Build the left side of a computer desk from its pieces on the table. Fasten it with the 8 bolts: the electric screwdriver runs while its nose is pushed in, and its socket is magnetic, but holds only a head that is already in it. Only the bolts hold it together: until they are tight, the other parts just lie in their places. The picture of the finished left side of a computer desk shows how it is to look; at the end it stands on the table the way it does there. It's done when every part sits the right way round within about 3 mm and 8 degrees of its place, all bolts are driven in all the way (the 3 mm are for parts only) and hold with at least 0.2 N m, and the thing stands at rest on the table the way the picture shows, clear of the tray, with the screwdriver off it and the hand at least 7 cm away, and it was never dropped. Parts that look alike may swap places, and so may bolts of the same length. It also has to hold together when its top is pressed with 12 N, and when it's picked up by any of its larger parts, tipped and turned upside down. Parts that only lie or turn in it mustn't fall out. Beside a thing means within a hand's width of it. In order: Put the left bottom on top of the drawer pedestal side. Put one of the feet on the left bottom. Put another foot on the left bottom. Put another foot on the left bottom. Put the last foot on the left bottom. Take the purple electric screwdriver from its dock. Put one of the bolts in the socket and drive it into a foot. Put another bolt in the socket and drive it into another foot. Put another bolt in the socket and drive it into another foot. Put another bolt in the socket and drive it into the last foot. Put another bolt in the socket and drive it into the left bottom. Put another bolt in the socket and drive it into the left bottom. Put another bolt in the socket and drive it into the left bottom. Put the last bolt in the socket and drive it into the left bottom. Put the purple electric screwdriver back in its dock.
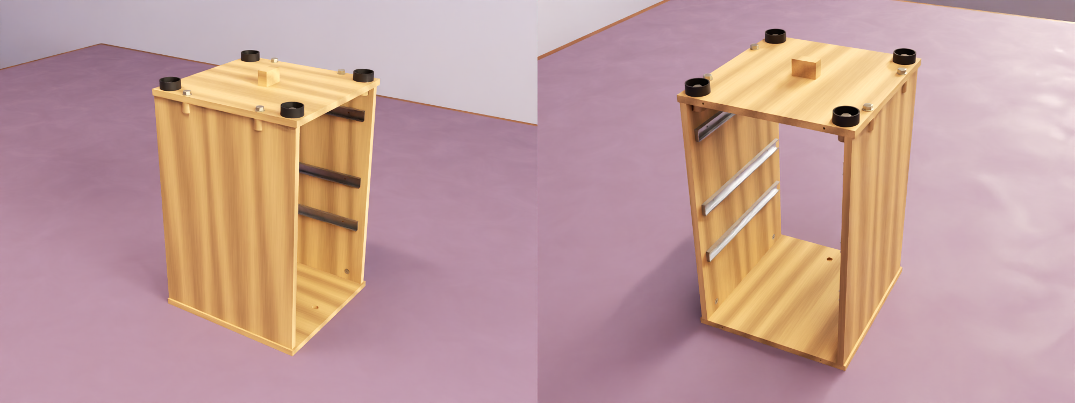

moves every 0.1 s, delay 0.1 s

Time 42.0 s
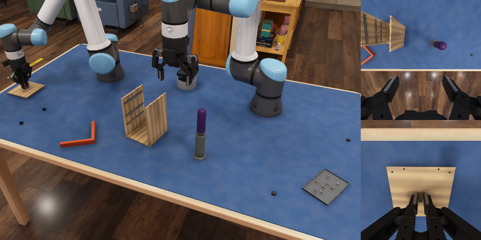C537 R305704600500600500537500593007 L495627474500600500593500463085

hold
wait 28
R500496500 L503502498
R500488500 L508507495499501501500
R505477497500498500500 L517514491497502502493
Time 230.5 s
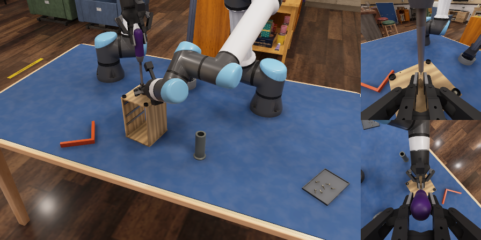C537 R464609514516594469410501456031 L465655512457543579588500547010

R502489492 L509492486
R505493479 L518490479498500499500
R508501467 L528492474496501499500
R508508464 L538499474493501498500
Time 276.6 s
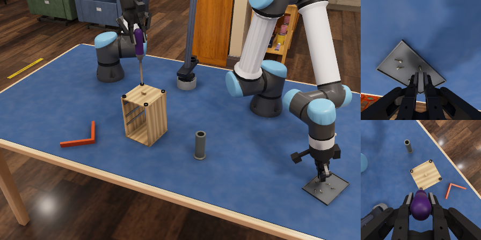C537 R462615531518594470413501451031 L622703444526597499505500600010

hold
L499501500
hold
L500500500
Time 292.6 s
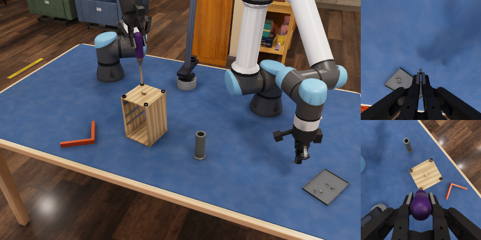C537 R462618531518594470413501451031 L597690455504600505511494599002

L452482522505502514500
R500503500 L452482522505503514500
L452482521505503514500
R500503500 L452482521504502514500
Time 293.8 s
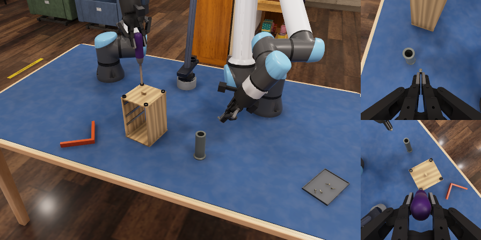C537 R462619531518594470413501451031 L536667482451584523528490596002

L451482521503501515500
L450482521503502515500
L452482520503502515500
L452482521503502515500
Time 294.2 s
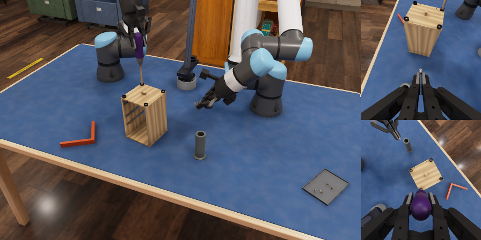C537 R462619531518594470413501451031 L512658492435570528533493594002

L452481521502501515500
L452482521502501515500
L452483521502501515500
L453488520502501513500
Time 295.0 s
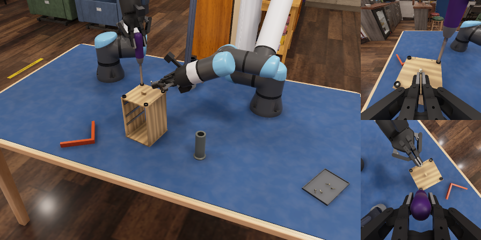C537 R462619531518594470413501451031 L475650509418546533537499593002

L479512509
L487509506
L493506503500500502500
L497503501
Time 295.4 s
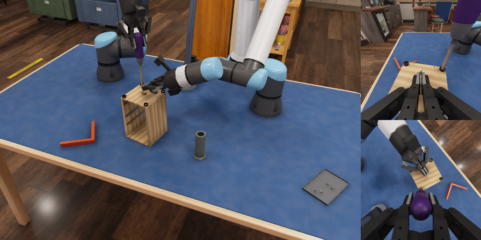C537 R462619531518594470413501451031 L467654512417544534537500593002

hold
hold
hold
hold
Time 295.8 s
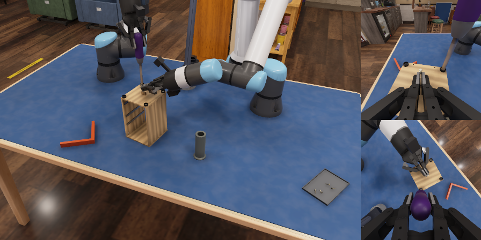C537 R462619531518594470413501451031 L466655512416543534537500593002

hold
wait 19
R500503500
R500504500 L500502500
R500505500 L500504500
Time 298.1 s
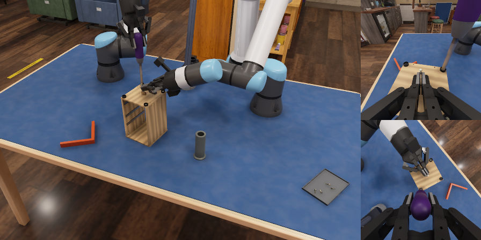C537 R462619531518594470413501451031 L466655512416543534537500593002

L500505500
L500505500
L500506500
L500508500
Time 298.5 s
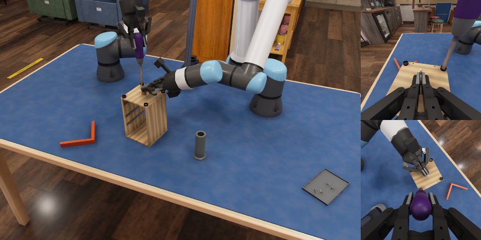C537 R462619531518594470413501451031 L466656512416542534538501593002

R500504500
L499507500
R500505500
L499506500
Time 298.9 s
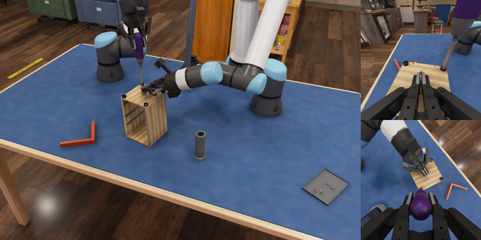C537 R462619531518594470413501451031 L466656512416542534538501593002

hold
hold
hold
L500507500
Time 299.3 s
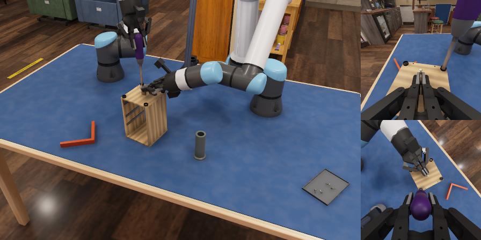C537 R462620531518594470413501451031 L466656512416542534538501593002

R500505500
hold
L499506500
hold
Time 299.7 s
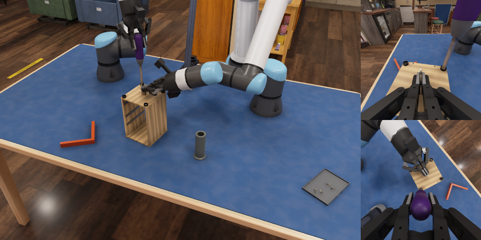C537 R462620531518594470413501451031 L466656512416542534538501593002

hold
R500505500
L500507500
hold
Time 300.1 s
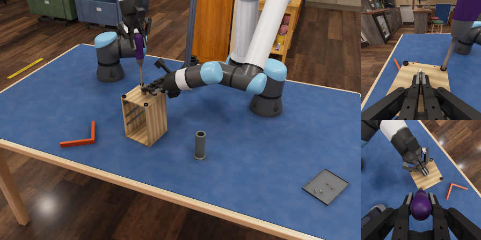C537 R462620531518594470413501451031 L466656512416542534538501593002

hold
L499506500
hold
R500505500
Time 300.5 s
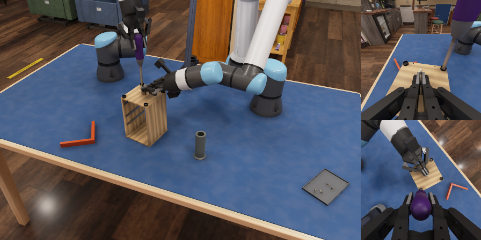C537 R462620531518594470413500450031 L466656512416542534538501593002

hold
L500507500
hold
hold
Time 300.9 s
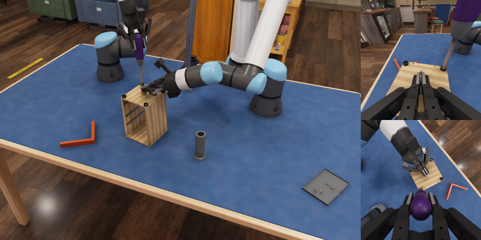C537 R462620531518594470413500451031 L466656512416542534538501593002

hold
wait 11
R500501500
R500495500
R500491500
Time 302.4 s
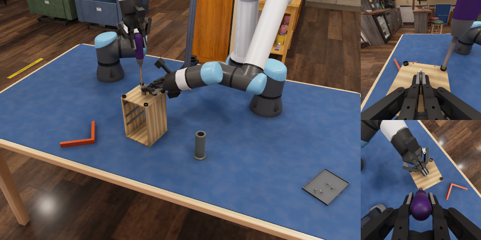C537 R462619531518594470413501451031 L466656512416542534538501593002

R500486500 L500506500
R500483500 L500504500
R500485500 L500502500
R500491500 L500500500
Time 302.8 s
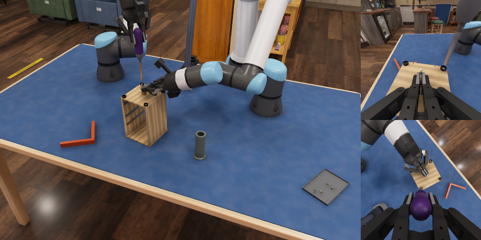C537 R462613531518594470413501451031 L466656512416542534538500593002

R500496499 L500498500
hold
R500499500
hold
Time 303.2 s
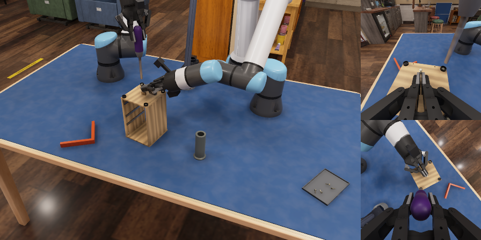C537 R462612531518594470413501451031 L466655512416543534537500593002

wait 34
R500493500
R500485500
R501478494
R501476486500499500500
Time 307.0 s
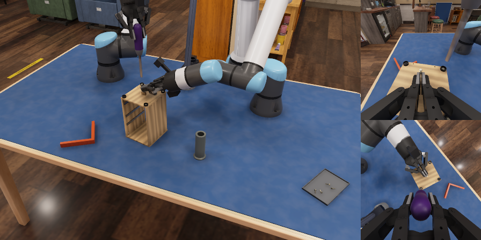C537 R462609531518594470413501451031 L466655512416543534537500593002

R502484479500498500500
R503493474500497500500
R503500474
R502501476500498500500
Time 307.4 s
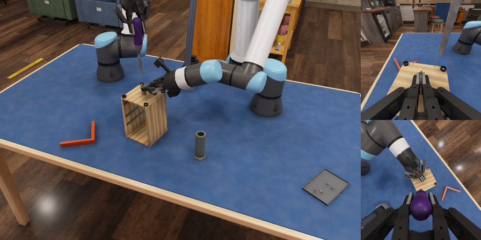C537 R463603521518594471415501448031 L466655512416543534537500593002

R501500483
R501500489499499499500
R501499494
R500499496
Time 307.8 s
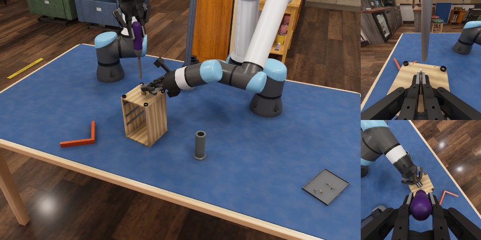C537 R463603514519594471416501446031 L466655512416543534537500593002

hold
hold
R500499500
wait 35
R500500500
R500502500501503500500
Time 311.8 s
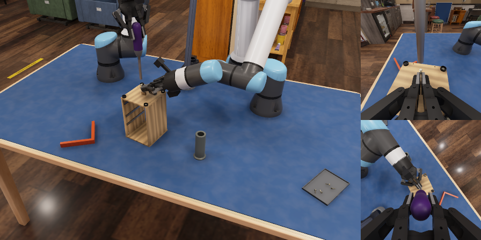C537 R463603513519594471416501446031 L466655512416543534537500593002

R500503499501506500500
R499505498502509500500
R499507498502512500500
R499508498501513500500
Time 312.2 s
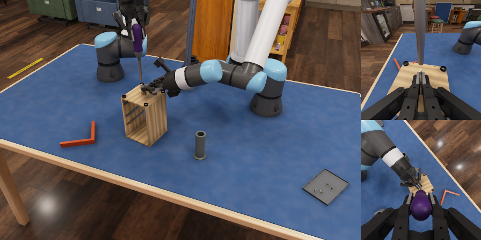C537 R463605512516594471410502456031 L466655512416543534537500593002

R499506498501511501500
R499504498501508500500 L500499500
R500503499501505500500
R500501500500503500500
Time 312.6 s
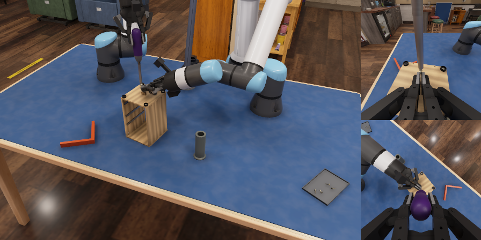C537 R463608511512595470405503470031 L466655512416543534537500593002

R500500500500502500500
hold
R500500499500501500500
hold
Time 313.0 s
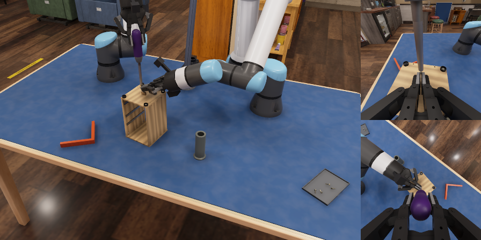C537 R463608511511595470404502472031 L466655512416543534537500593002

hold
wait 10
R499499501
hold
hold
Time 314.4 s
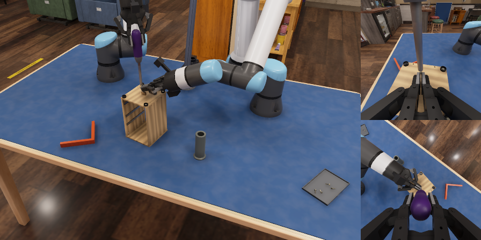C537 R463608511511595470404503473031 L466655512416543534537500593002

R500501500
R500502500
hold
hold
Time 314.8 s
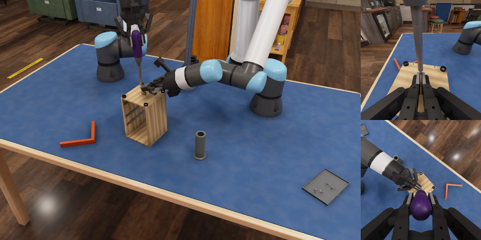C537 R463609511511595470404502473031 L466655512416543534537500593002

hold
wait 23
L500501500500500500504
hold
hold
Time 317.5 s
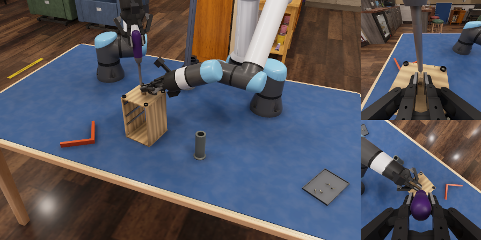C537 R463609511511595470404502473031 L466655512416543534537500593010

hold
R498497499 L502498499
R494492499 L508494497
R487491497499500500500 L518491493500500499500
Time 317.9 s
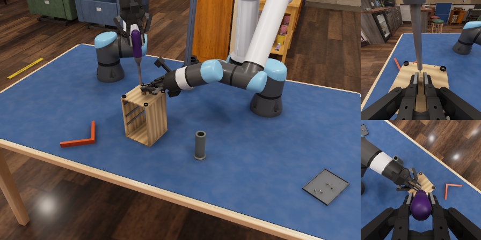C537 R462608511511595470404502473031 L467655512416543534537500593010

R475497493498500501500 L530490487499500498500
R468506491498500501500 L539494483498500497500
R473511493498500501500 L544501480498500494500
R483511496 L547508480498500492500
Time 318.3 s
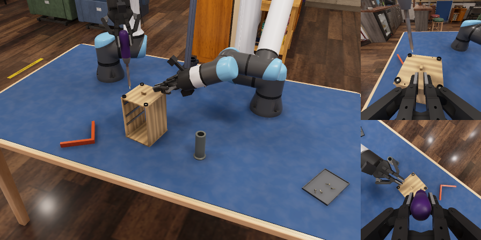C537 R451609508510594468404501473031 L481652506417546532537501593010

R491509498 L548512480497501492500
R495507499 L547514480496501492500
R497505500 L546514480497501491500
R499504500 L546514480497501491500
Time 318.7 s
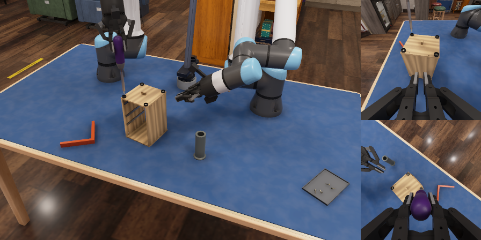C537 R447613507510594467404500473031 L505658496423556530537501593010

R500503500 L546515479497501491500
R500502500 L547515478497501491500
R500501501 L547515479497501491500
R500501500 L549515478497501491500
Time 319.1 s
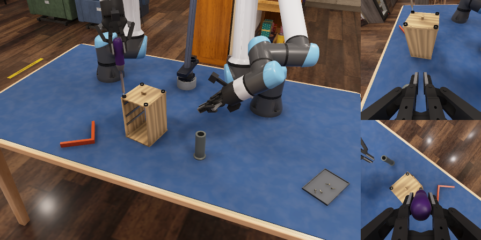C537 R447614507510594467404500473031 L525664487430566527537501593010

R500501500 L548515478497501492500
L548515478497501492500
L547515479497501491500
L548515479497501491500
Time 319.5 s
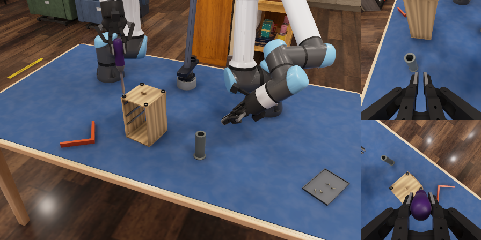C537 R447615507510594467404500473031 L543669478437573525538501592010

L548515479497501491500
L547515479497501491500
L548515477496501491500
L548515477496500492500
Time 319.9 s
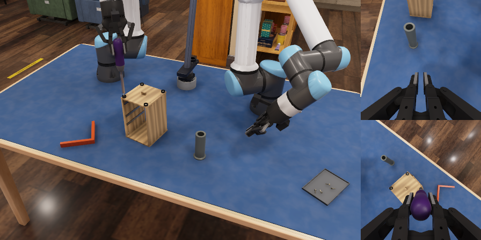C537 R447615507510594467404500473031 L567676468447582521539502592010

L548515478497500492500
L548514478497501491500
L549514478497501491500
L548514479497500492500
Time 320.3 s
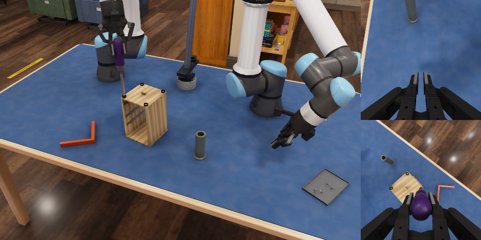C537 R447615507510594467404500473031 L588682459456588518540501592010

L548514478496500492500
L549515478496500491500
L549515478497501491500
L547516479497501492500
